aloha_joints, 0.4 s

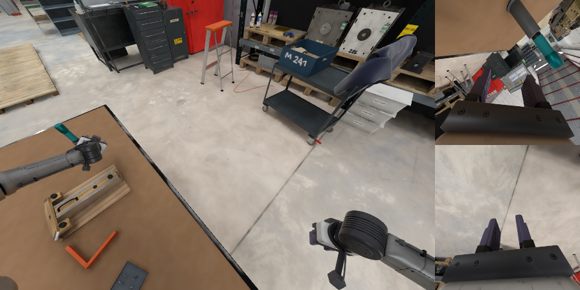R joints 79 63 -97 128 76 -80 67, 389 -270 158, 0 1 -100, 0 100 1, 32. L joints 32 86 -60 90 11 -54 53, 450 750 165, 47 76 -46, -32 63 71, 60. Torso joints 337. Base. Head 20 52. Camera 231 26 720, 58 21 -79, 34 -94 0
[0.556, 1.504, -1.049, 1.567, 0.194, -0.944, 0.929, 0.64, 1.384, 1.091, -1.694, 2.233, 1.324, -1.396, 1.168, 0.34, 0.337, 0.000, 0.000, 0.000, 0.350, 0.906]

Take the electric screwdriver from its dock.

[0.437, 1.503, -1.069, 1.463, -0.167, -0.942, 1.714, 0.64, 1.384, 1.091, -1.694, 2.233, 1.323, -1.397, 1.169, 0.34, 0.337, 0.000, 0.000, 0.000, 0.348, 0.907]
